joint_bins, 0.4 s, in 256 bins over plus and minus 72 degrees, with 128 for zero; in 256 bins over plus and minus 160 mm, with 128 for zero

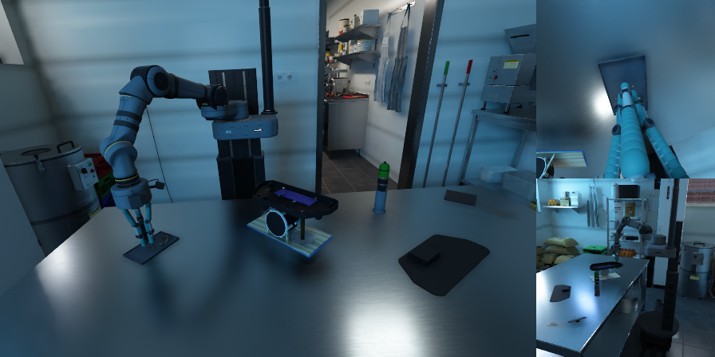R joints 26 4 68 79 -6 39 -44, 577 -275 38, 0 4 -100, 1 -100 -4, 12. Torso joints 817. Base. Camera 1294 107 512, -93 3 -37, 5 100 -5

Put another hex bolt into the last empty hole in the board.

127 124 119 139 150 140 109 14 128 128 128 128
